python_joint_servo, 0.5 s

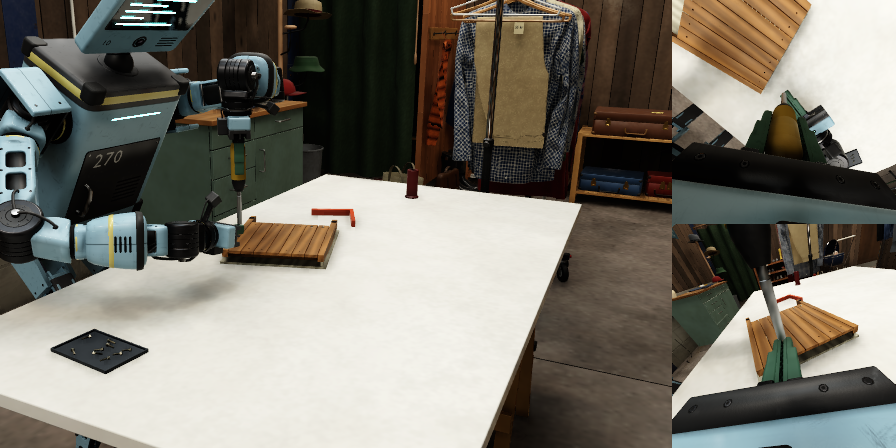R joints 75 41 -63 92 139 -47 94, 503 -49 870, -3 99 -16, 100 3 0, 2. L joints 129 5 -84 79 99 -98 -65, 503 -38 1016, -1 -1 -100, 64 -77 0, 34. Torso joints 383. Base. Camera 1361 -1259 1328, -43 86 -29, 89 45 2
right.servo_j([1.310, 0.715, -1.102, 1.609, 2.418, -0.826, 1.645])
right.gripper.move(0.002)
left.servo_j([2.250, 0.080, -1.474, 1.371, 1.733, -1.709, -1.133])
left.gripper.move(0.034)
torso.move(0.383)
base.move(0.000, 0.000, 0.000)

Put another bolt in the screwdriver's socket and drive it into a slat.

right.servo_j([1.306, 0.714, -1.096, 1.611, 2.426, -0.828, 1.640])
right.gripper.move(0.000)
left.servo_j([2.247, 0.084, -1.476, 1.380, 1.728, -1.704, -1.129])
left.gripper.move(0.025)
